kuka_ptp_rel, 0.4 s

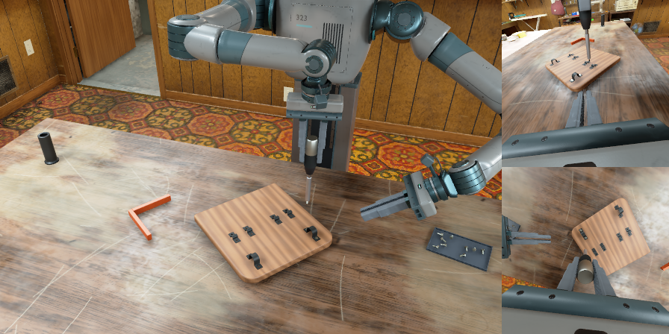R joints 96 7 -91 95 -85 89 78, 545 82 232, 1 0 -100, 19 -98 0, 32. L joints 26 62 -43 105 115 -49 113, 537 240 78, 19 -83 -52, -97 -22 1, 7. Torso joints 693. Base. Camera 1486 259 857, -77 -28 -57, -33 94 -1

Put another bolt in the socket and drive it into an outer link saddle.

R: PTP_REL {A1 -1.56, A2 2.71, A3 -1.14, A4 2.51, A5 -1.80, A6 -1.14, A7 -0.23}
R: GRIP(22.0)
L: PTP_REL {A1 13.84, A2 -6.52, A3 -4.87, A4 -13.15, A5 -2.56, A6 -27.49, A7 -12.36}
L: GRIP(8.7)
